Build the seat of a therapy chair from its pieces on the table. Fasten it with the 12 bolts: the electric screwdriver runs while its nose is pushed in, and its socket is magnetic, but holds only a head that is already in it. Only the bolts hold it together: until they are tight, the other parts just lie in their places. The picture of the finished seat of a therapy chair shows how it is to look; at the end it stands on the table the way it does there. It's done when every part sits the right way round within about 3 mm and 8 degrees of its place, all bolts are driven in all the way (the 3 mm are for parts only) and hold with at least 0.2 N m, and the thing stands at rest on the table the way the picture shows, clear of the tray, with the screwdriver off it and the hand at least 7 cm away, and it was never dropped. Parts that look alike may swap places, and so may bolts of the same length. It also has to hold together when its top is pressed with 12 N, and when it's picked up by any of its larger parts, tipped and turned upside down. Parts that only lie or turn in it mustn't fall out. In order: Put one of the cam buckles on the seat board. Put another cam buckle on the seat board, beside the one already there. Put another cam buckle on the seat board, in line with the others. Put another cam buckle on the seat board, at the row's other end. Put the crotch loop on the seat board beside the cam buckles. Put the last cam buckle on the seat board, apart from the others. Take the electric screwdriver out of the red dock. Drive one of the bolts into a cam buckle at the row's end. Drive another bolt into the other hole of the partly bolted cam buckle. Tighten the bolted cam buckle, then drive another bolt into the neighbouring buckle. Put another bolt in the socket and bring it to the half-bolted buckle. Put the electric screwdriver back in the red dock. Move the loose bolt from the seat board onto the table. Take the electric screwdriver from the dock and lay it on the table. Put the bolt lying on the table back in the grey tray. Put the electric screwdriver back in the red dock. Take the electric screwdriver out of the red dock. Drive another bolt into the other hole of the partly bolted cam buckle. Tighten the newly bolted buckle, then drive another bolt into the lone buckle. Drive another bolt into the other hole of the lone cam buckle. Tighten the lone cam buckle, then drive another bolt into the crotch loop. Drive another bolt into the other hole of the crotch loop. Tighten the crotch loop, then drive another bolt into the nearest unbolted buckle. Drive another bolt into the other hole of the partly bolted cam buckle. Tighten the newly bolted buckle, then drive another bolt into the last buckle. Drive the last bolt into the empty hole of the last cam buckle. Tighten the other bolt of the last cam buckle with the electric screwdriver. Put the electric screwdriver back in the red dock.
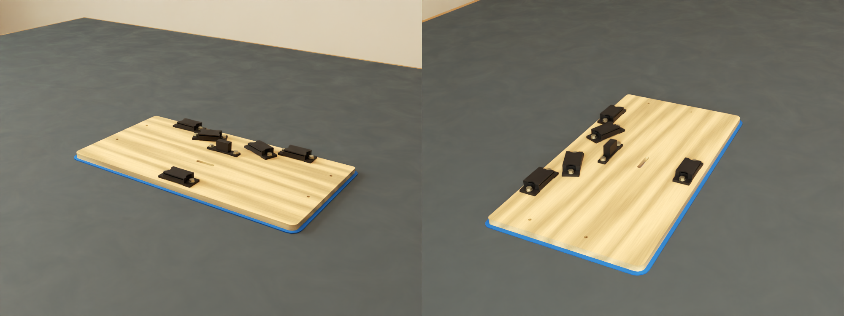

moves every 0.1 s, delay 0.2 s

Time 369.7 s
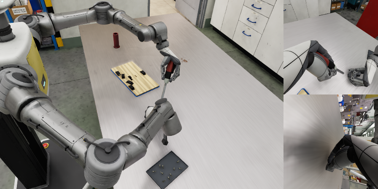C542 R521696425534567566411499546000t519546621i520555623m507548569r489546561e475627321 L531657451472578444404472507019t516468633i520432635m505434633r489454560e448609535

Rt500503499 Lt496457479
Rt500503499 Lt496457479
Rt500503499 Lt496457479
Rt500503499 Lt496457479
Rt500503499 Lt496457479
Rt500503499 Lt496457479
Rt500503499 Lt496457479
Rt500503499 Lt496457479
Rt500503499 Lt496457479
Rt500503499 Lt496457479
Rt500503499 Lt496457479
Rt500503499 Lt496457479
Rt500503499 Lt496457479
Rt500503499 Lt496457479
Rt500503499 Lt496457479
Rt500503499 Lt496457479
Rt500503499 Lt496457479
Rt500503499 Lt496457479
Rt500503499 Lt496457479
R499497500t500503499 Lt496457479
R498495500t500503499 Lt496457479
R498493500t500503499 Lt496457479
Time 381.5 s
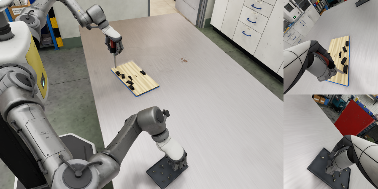C542 R533692359503600503573500432000t518539622i519563624m507547580r489543571e459626304 L459661519495600501407495538019t516468633i520432635m505434633r489454560e371593584

Lt496457479
Lt496457479
Lt496457479
Lt496457479
Lt496457479
Lt496457479
Lt496457479
Lt496457479
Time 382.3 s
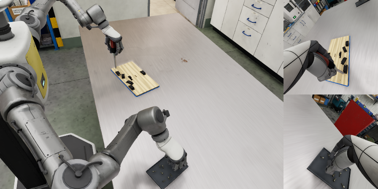C542 R533692359503600503573500432000t518539622i519563624m507547580r489543571e459626304 L459661519495600501407495538019t516468633i520432635m505434633r489454560e371593584

Lt496457479
Lt496457479
Lt496457479
Lt496457479
Lt496457479
Lt496457479
Lt496457479
Lt496457479
Lt496457479
Lt496457479
Lt496457479
Lt496457479
Lt496457479
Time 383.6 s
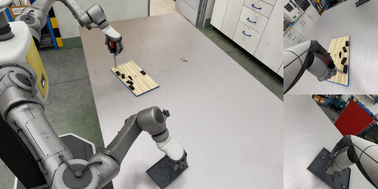C542 R533692359503600503573500432000t518539622i519563624m507547580r489543571e459626304 L459661519495600501407495538019t516468633i520432635m505434633r489454560e371593584

Lt496457479
Lt496457479
Lt496457479
Lt496457479
Lt496457479
Lt496457479
Lt496457479
Lt496457479
Lt496457479
R500499500 Lt496457479
R503501503 L500501499t496457479
R507504506 L501505497t496457479
R510508508 L500508496t496457479
